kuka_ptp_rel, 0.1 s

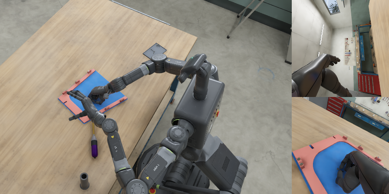R joints 75 12 -79 83 33 -67 77, 592 67 -3, 3 24 -97, 100 2 3, 0, tips 18 36 106, 19 58 108, 6 44 75, -10 40 66, -21 39 59. L joints 92 84 -72 127 19 -34 20, 557 335 327, 88 33 -33, -46 75 -48, 96, tips 15 12 123, 21 -106 124, 4 -107 125, -13 -107 121, -27 -101 104. Torso joints 189. Base. Camera 1 1030 1631, 17 -57 -80, -89 -44 12

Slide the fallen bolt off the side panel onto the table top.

R: PTP_REL {A1 -0.12, A2 -0.03, A3 -0.04, A4 -0.10, A5 -0.11, A6 0.12, A7 0.01}
R: GRIP(0.7)
